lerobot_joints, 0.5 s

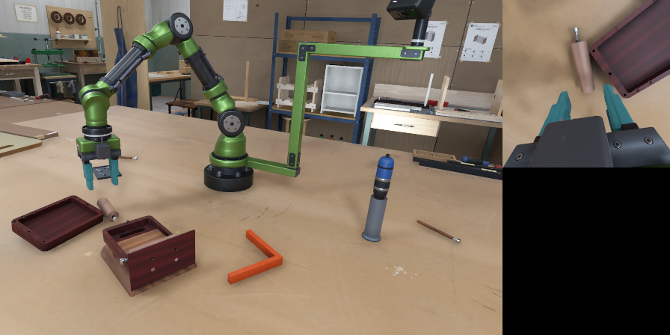R joints 55 28 34 108 -35 59 -91, 357 -188 85, 1 -1 -100, 90 -44 1, 52. Camera 928 512 450, -85 -39 -35, -44 90 5
{"j1.pos": 55.0, "j2.pos": 27.5, "j3.pos": 33.7, "j4.pos": 107.7, "j5.pos": -35.2, "j6.pos": 58.6, "j7.pos": -90.8, "grip.pos": 55}

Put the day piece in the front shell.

{"j1.pos": 54.4, "j2.pos": 28.9, "j3.pos": 32.9, "j4.pos": 108.4, "j5.pos": -35.6, "j6.pos": 56.3, "j7.pos": -89.2, "grip.pos": 47}
